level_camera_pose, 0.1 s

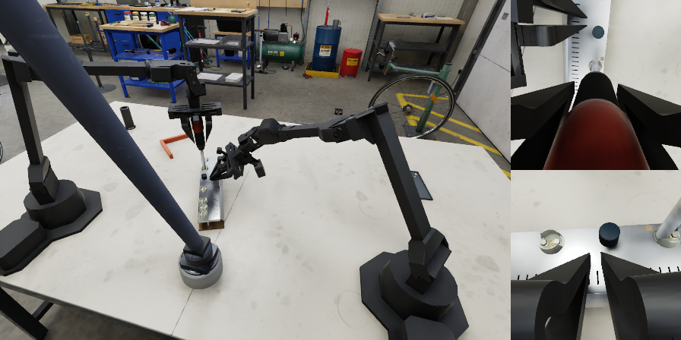R -129 519 645, -70 71 -9, -13 0 99, 8. L -169 407 698, 2 100 -1, -99 1 -15, 35. Camera 571, 0 60 80, 100 -1 0
R468630411430571491487500599008 L458602425502600499401501485035

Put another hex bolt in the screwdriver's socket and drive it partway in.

R468630411430571491487499599008 L458600425502600499401501485024
